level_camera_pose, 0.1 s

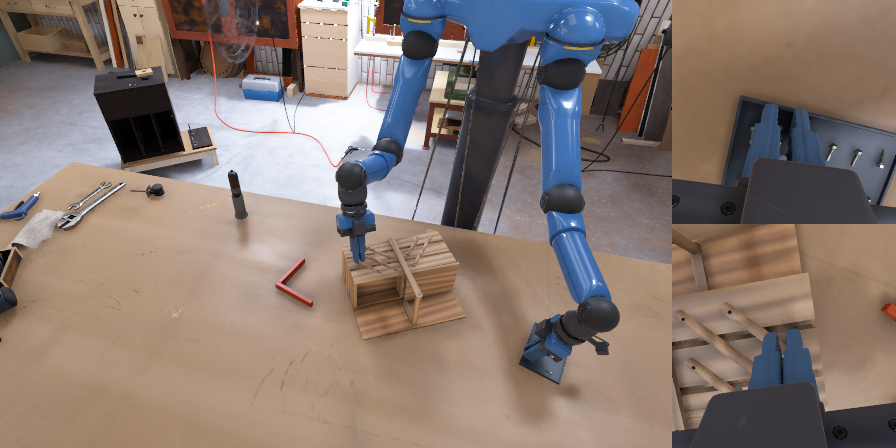R 53 794 757, 10 91 -39, -97 0 -24, 6. L 485 929 547, -28 95 16, 51 0 86, 12. Base. Camera 948, -1 67 75, 100 1 0
R513699439510591461403500476006 L621732387472595516551500586012 B500500500

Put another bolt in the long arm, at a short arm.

R513699439510591460403500476000
